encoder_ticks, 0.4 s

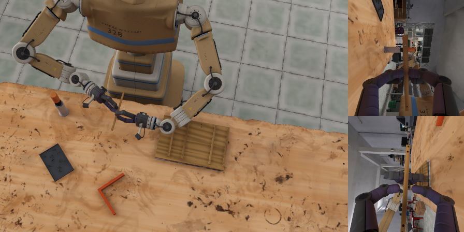R joints 72 37 -113 115 34 -12 -121, 435 9 136, 50 86 0, 0 0 -100, 22, tips 0 -20 130, 0 19 131. L joints 72 31 -91 76 0 49 -111, 457 -1 136, -7 -100 0, 5 0 100, 5, tips 0 12 130, 0 -10 130. Torso joints 372. Base. Camera 1052 314 1742, -37 -4 -93, -15 99 2
2867,2471,763,3355,2439,1909,666,22,0,-20,130,0,19,131,2863,2398,1007,2913,2043,2600,785,5,0,12,130,0,-10,130,372,0,0,2048

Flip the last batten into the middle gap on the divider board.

2866,2493,759,3373,2441,1916,658,22,0,-20,130,0,19,131,2863,2398,1007,2914,2043,2600,785,0,0,9,129,0,-6,128,372,0,0,2048
